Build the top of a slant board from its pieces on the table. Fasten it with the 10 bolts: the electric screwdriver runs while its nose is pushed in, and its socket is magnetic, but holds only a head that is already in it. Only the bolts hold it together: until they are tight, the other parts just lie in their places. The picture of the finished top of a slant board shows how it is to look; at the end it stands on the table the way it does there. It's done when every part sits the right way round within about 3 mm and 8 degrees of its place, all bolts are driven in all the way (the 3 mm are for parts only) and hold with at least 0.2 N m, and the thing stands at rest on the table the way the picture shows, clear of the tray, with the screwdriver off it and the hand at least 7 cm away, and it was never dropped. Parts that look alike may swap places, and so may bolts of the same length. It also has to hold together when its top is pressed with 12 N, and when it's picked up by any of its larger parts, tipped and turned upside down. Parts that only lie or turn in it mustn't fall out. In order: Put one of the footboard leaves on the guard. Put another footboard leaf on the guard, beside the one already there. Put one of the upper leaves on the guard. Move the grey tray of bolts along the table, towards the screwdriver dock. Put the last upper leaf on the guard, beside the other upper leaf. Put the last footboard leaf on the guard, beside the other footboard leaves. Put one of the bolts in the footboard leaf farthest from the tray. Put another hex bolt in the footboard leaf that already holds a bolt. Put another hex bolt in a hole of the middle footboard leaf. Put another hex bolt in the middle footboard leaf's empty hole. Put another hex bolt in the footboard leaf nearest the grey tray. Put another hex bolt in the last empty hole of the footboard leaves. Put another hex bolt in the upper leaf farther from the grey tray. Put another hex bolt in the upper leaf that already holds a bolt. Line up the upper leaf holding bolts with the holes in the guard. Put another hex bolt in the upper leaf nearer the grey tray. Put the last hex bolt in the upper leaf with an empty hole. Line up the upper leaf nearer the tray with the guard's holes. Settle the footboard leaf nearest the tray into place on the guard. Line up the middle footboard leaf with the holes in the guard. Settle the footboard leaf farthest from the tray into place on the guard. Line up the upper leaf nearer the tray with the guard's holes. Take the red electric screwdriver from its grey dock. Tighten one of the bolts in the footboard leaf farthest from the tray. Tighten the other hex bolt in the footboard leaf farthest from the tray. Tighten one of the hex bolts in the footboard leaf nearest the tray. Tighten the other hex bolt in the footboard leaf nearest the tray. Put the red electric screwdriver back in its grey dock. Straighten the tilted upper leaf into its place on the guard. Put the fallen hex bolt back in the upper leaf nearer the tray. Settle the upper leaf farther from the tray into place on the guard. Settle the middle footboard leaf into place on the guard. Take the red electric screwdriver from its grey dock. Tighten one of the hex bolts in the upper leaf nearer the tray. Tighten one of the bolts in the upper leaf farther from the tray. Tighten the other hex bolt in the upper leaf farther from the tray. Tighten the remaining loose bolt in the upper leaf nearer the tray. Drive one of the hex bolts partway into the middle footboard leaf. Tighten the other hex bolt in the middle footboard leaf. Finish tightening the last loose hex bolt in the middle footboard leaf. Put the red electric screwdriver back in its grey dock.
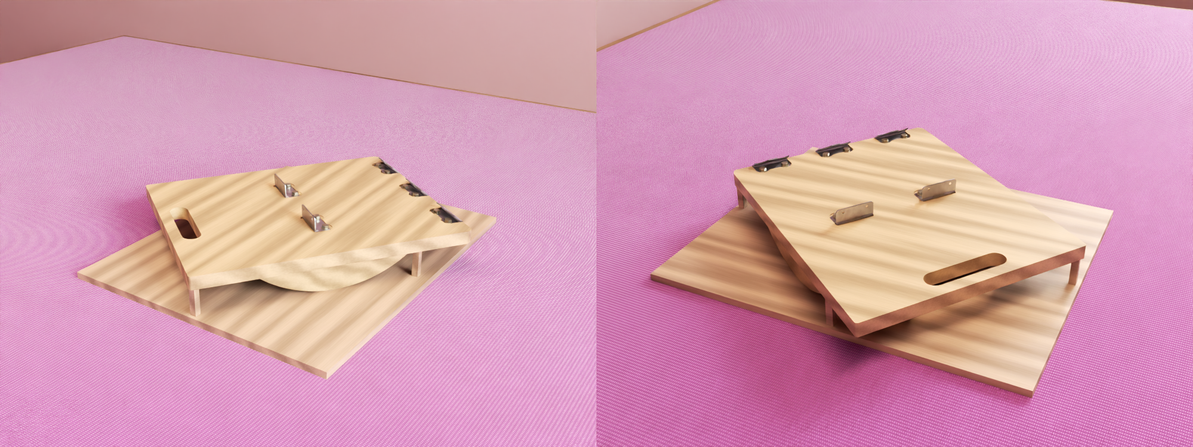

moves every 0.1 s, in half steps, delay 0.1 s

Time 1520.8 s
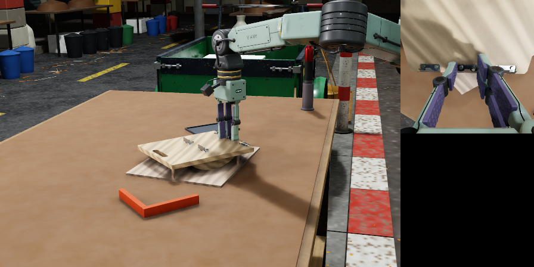C516 R516605614501600497448503585031e572528547

hold
R500498500
R500496500
R500494500
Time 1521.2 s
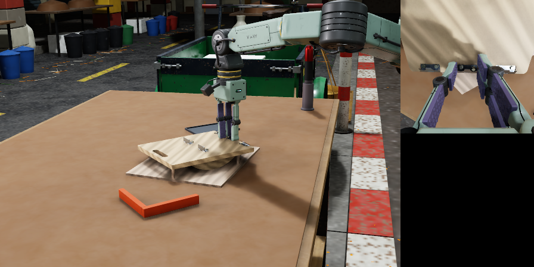C516 R516605614501600497448503585031e572528547

R501494501
hold
hold
R500500500
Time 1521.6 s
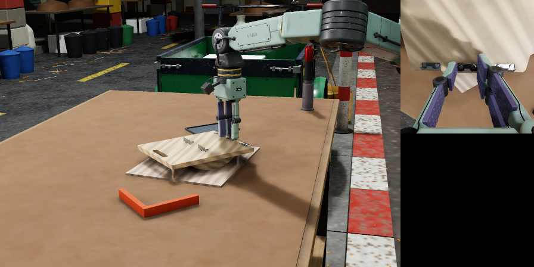C516 R516604614501600497448503585031e573528547

hold
hold
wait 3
R500502500
R500508500
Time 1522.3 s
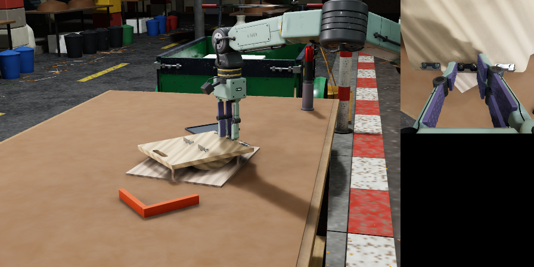C516 R516604614501600497448503585031e573528547

R500508500
R500506500
hold
hold
